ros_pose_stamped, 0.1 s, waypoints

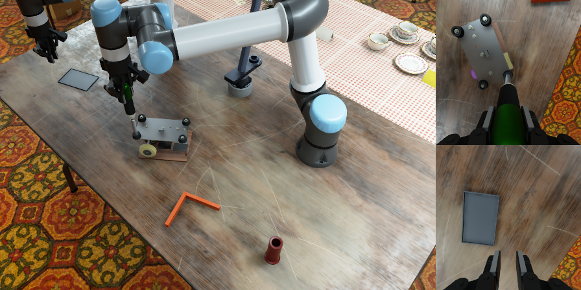R 502 -518 951, 0 0 -100, 88 47 0, 19. L 500 -43 1060, 1 -1 -100, 96 27 1, 31. Camera 925 739 1859, -46 -43 -78, -68 73 0
right_pose: {position: {x: 0.5023, y: -0.5180, z: 0.9505}, orientation: {x: -0.516, y: -0.857, z: -0.001, w: 0.002}}
right_gripper: {position: 0.0189}
left_pose: {position: {x: 0.5001, y: -0.0430, z: 1.0596}, orientation: {x: 0.604, y: 0.797, z: -0.003, w: 0.009}}
left_gripper: {position: 0.0312}

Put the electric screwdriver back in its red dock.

right_pose: {position: {x: 0.5023, y: -0.5182, z: 0.9505}, orientation: {x: -0.516, y: -0.857, z: -0.001, w: 0.002}}
left_pose: {position: {x: 0.4996, y: -0.0387, z: 1.0760}, orientation: {x: 0.605, y: 0.796, z: -0.003, w: 0.003}}
left_gripper: {position: 0.0010}
